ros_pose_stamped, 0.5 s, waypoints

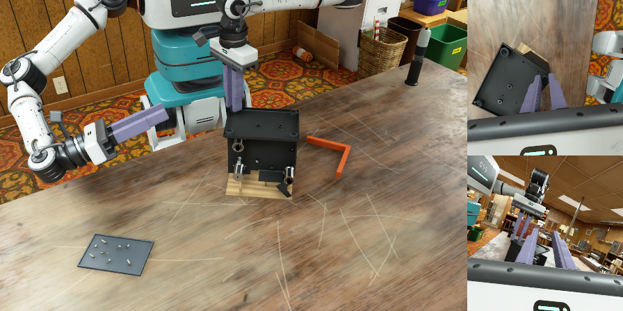R 453 -221 286, -2 97 26, 97 -5 24, 32. L 370 -18 213, 0 1 -100, -96 -27 0, 17. Base. Camera 1245 -359 798, -73 28 -63, 37 93 -1
right_pose: {position: {x: 0.4531, y: -0.2212, z: 0.2864}, orientation: {x: -0.368, y: -0.487, z: -0.622, w: 0.490}}
right_gripper: {position: 0.0318}
left_pose: {position: {x: 0.3701, y: -0.0176, z: 0.2129}, orientation: {x: -0.797, y: 0.604, z: 0.002, w: 0.002}}
left_gripper: {position: 0.0170}
base: {forward: 0.0000, left: 0.0000, turn_left: 0.000}

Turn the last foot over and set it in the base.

right_pose: {position: {x: 0.4530, y: -0.2213, z: 0.2864}, orientation: {x: -0.369, y: -0.486, z: -0.623, w: 0.490}}
left_pose: {position: {x: 0.3706, y: -0.0166, z: 0.2096}, orientation: {x: -0.797, y: 0.604, z: 0.002, w: 0.002}}
left_gripper: {position: 0.0290}
base: {forward: -0.0002, left: 0.0000, turn_left: 0.000}
